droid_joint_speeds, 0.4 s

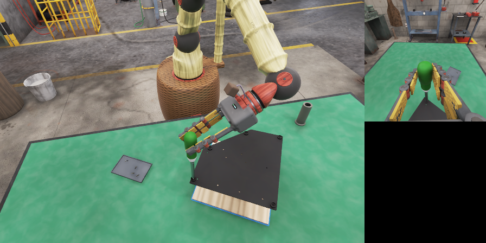R joints -10 21 27 74 -63 79 -59, 687 -127 316, 7 -87 -48, -100 -8 1, 35. Torso joints 146. Base. Camera 1067 -198 776, -71 10 -70, 20 98 -6

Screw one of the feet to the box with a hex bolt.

[0.01, -0.01, -0.01, 0.00, 0.00, 0.00, -0.01, 0.80, 0.000, 0.000, 0.000, 0.000]
